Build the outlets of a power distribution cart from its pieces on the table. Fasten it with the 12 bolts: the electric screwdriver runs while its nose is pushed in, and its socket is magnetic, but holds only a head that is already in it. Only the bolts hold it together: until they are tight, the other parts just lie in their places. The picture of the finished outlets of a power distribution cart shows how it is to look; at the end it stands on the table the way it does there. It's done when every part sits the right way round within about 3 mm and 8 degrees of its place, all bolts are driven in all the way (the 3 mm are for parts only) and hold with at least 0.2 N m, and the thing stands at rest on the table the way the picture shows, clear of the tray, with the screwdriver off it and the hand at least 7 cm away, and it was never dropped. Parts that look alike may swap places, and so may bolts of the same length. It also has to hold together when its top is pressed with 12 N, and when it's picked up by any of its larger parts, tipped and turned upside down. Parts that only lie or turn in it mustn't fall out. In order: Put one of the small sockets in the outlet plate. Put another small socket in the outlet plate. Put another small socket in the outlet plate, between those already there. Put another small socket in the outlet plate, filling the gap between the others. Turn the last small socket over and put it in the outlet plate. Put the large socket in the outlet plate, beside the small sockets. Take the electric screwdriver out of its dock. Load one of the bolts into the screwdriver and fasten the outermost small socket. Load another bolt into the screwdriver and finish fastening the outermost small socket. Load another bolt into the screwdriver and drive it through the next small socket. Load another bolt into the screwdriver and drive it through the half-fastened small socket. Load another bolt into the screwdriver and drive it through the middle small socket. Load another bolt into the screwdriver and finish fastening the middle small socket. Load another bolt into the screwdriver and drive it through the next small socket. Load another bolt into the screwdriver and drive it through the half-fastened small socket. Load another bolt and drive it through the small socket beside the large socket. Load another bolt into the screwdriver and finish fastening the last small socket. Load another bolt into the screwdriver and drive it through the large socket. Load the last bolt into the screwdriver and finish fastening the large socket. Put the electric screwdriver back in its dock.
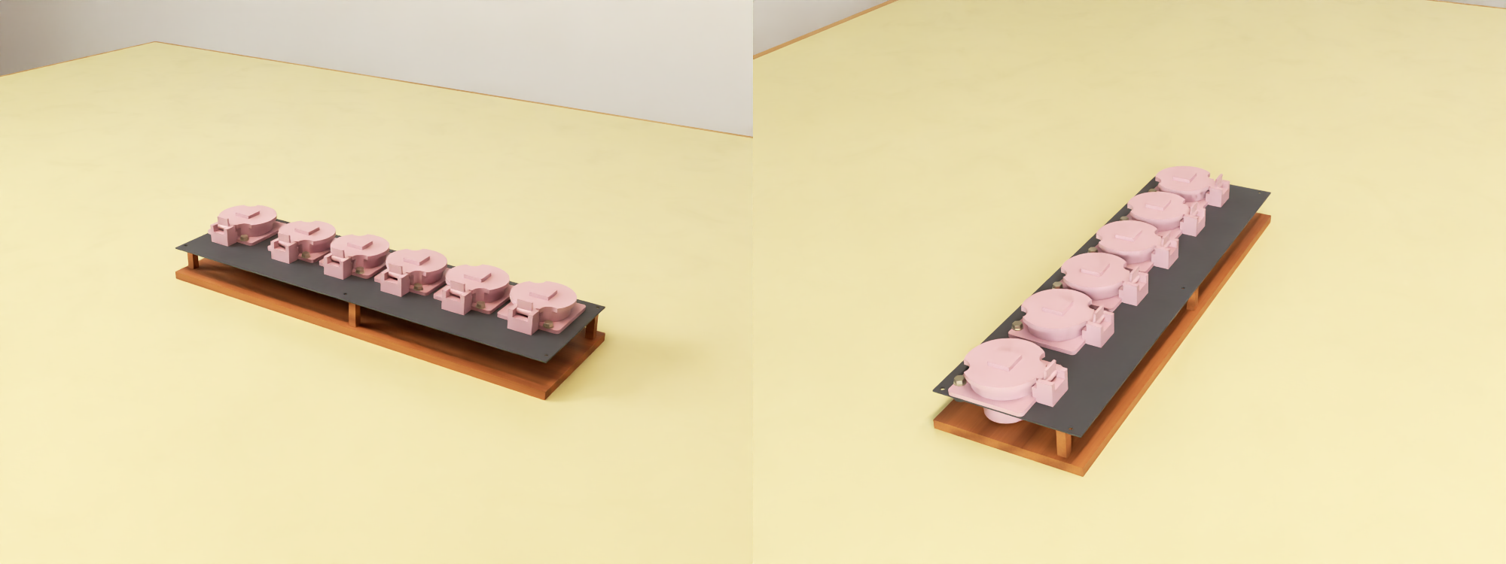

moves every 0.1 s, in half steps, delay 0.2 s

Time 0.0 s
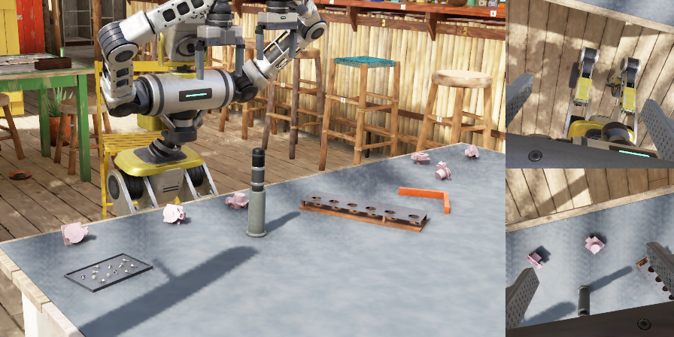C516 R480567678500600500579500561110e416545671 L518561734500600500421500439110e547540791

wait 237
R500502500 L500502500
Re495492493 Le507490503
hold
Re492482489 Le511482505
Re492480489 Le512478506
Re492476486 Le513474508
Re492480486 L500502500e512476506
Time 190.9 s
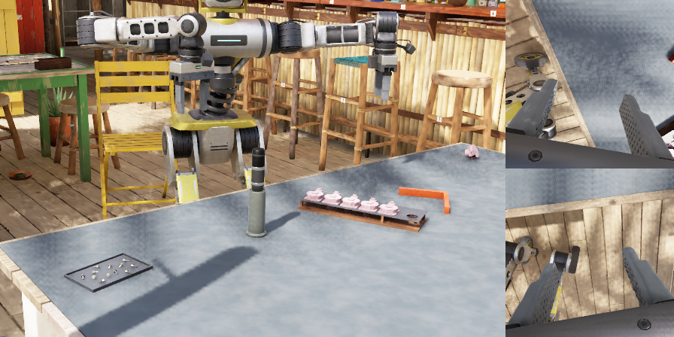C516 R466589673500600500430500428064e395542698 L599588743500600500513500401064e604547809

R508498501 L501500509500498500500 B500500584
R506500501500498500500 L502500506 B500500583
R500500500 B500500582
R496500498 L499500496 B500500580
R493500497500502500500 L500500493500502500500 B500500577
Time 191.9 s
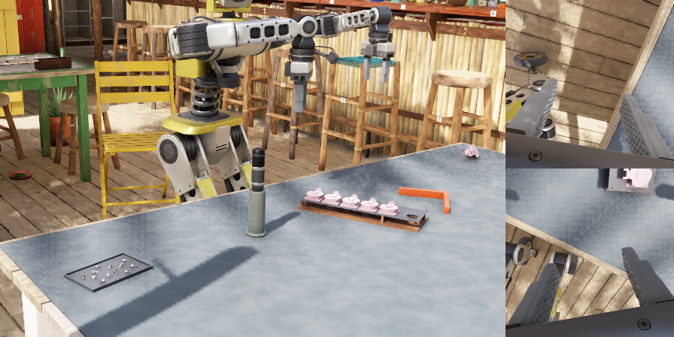C516 R536589690501600499483499401064e464542670 L607589823500600500567500426064e572548881

R482500488500504500500 L505500477501506502500 B500500548
R482500486500506500500 L507500475500506500500 B500500541
R480500485500506500500 L509500474500506500500 B500500534
R478500483500506500500 L511500470500506500500 B500500526
R477500482500508500500 L511498467500506500500 B500500518
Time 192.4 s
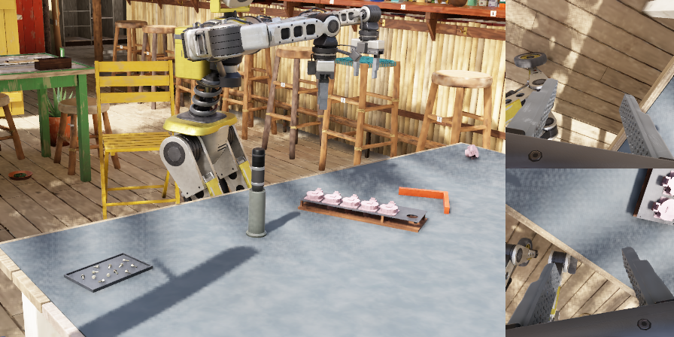C516 R550589700501600499497499400064e484542669 L602589841500600500576500435064e558546896

R476500480500508500500 L511498467500506500500 B500500510
R476500480500506500500 L511500467500508500500 B502500502
R475500479500506500500 L513500466500508500500 B510500491
R473500475501508502500 L514500461500508500500e523486474 B522500479
R470502475501510502500 L516502454502510499500 B535499468
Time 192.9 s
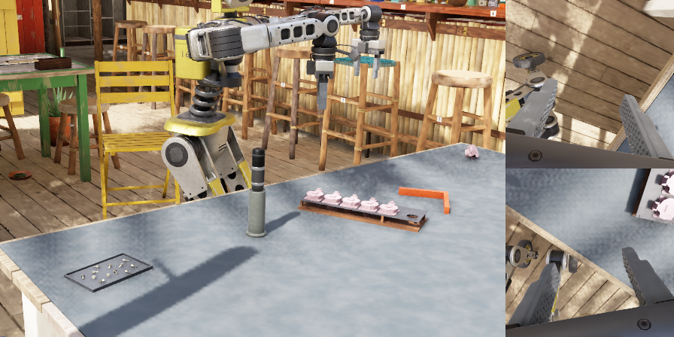C516 R548588698501600499495499400064e485543667 L603588838499600500575500434064e558545895

R469504478500510500500 L516502454502510499500 B546498459
R469502480500510500500 L512502457500510500500 B555497451
R474502484501508502500 L509500464500508500500 B560497445
R477500489501506502500 L506500471500506500500 B563497443
R484500494500504500500 L502500482500504500500 B563497443
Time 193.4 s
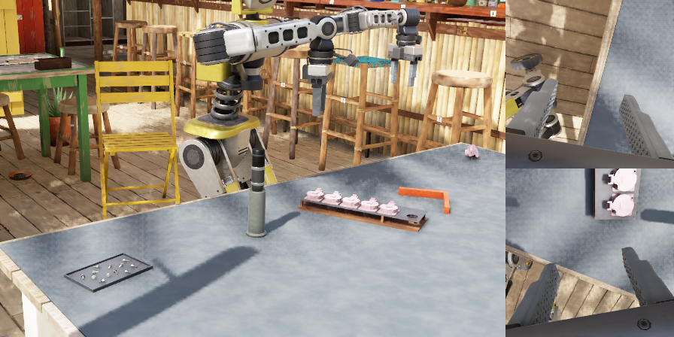C516 R545588674501600499472499404064e476545657 L630588797500600500557500418064e593542865

R493500497500502500500 L500500493 B560497445
R500500500 L498500501 B553497450
R510500503500498500500 L499500513499498498500 B545498459
R519500506500494500500 L499498526499494498500 B534499469
R527498508500492500500 L501498536500492500500 B522500479
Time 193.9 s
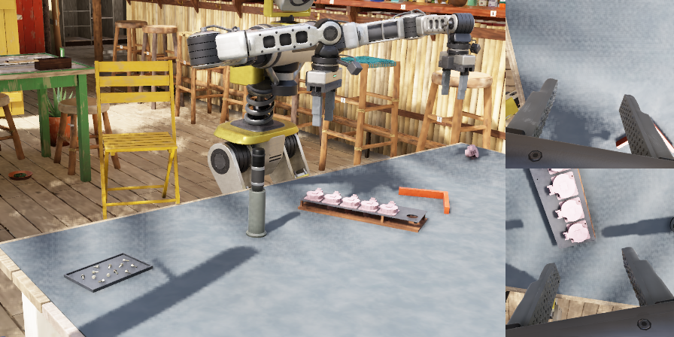C516 R545589646500600500451500413064e473545645 L656589747500600501537501407064e636541820

R533498508500492500500 L503498542500490500500 B509500490
R536498509500490500500 L502498545497490500500
R531498510499492498500 L502498540498492501500
R521500505499496498500 L503500525500496500500
R513502501500498500500 L503500510
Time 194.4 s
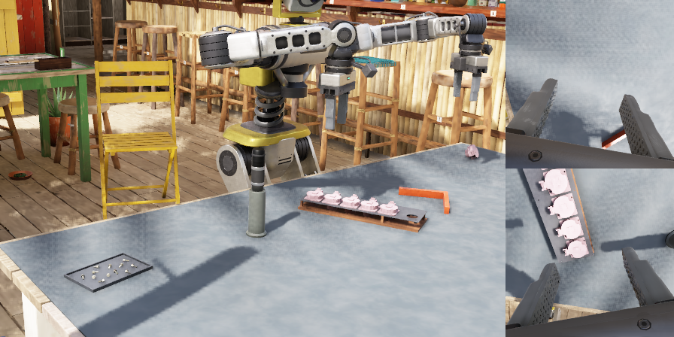C516 R552589641500600500453500412064e480545639 L661588745500600500540500408064e645543813

R504500499 L500500503
hold
hold
hold
hold
hold
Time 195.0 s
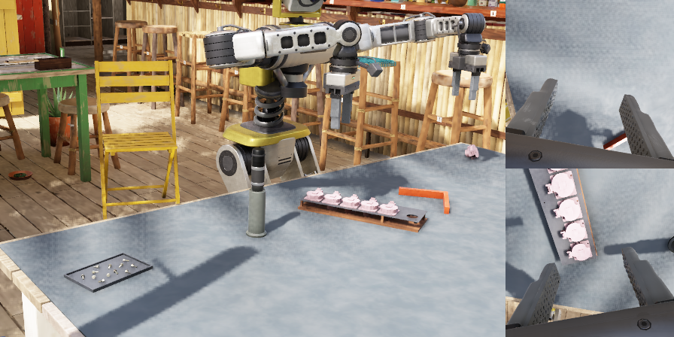C516 R555589641500600500454500411064e483544639 L661588747500600500541500409064e643544816

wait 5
L502502503500496500500
L506506505501492502510
L511512512502480503500
L517518520503466505500
L522526528506454505500
L527532535506448505500
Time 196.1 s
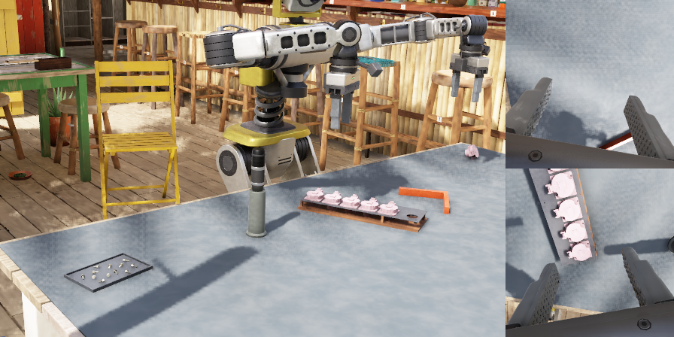C516 R555589641500600500454500411064e483544639 L663590749498600501551502414074e643544817

L530534535509444506500
L530534535509444506500
L529534534511444505500
L530534532512444504500
L530534532512444504500
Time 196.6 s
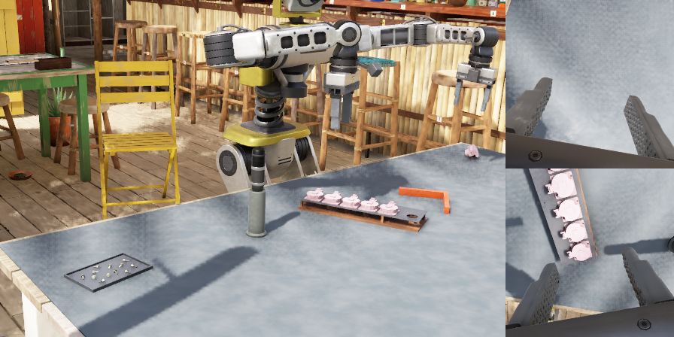C516 R555589641500600500454500411064e483544639 L671599758491599506586511450074e643547819

L530534535512444504500
L531534537514444502500
L532534534516444501500e505500489
Re500500500 L532536534517444500500
L533534536516444498500e506506484
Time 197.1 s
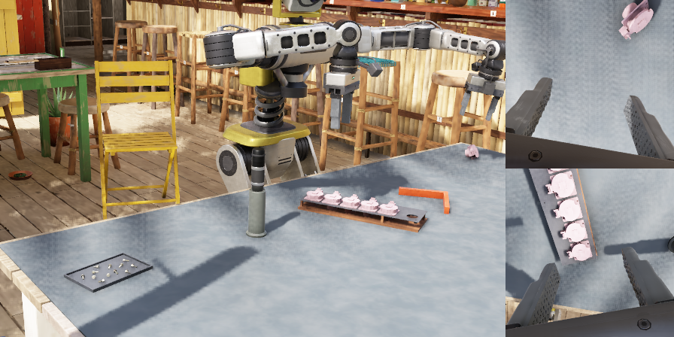C516 R555588642500600500454500411064e483544639 L679608767483598511599517502074e644550817

L531534537517446500500
L530530532518446497500
L529536534520446498500
L530534532520448498500
L526534533518454497500
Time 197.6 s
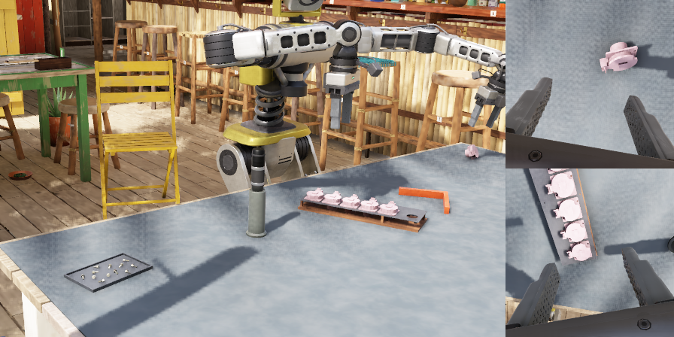C516 R555588641500600500454500411064e483544639 L688618777476596517583511554074e645551812

L519536531515460497500
L509536523510472497500
L500534514507484500500
L497524510504494499500
L497514502
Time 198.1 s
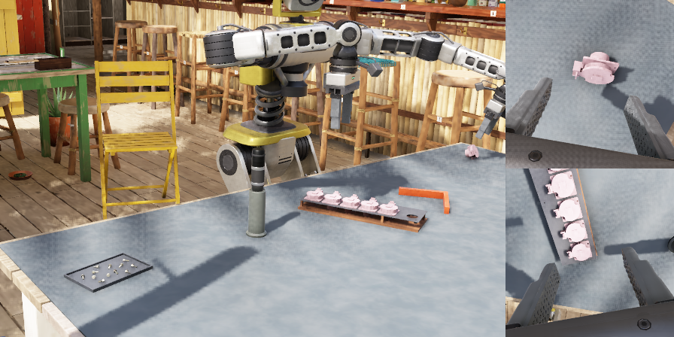C516 R555589641500600500454500411064e483544639 L693627784471593520558501581074e647556805

L498506501
hold
hold
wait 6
L498504501
L498510501499500498500
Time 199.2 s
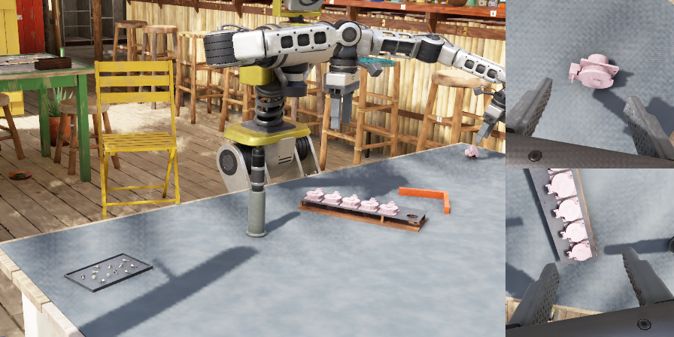C516 R555588641500600500454500411064e483544639 L692630785471593521558500582074e647558805

L498520504498500497500
L496530505497500495500
L495534506497500495500
L495536506
L493532505498500497500
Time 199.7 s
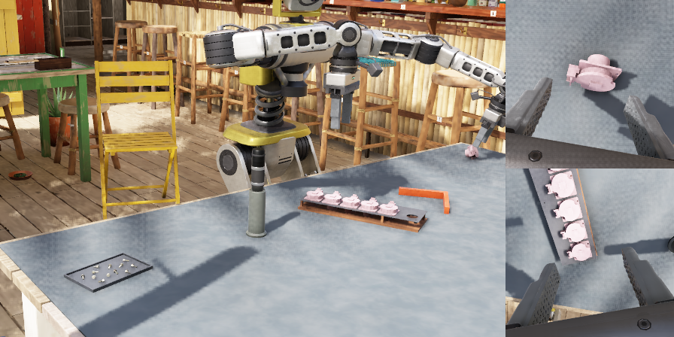C516 R555588641500600500454500411064e483544639 L692635786473594519557500582074e646559807

L493526505
L493518505
L497512502
L498506501
hold
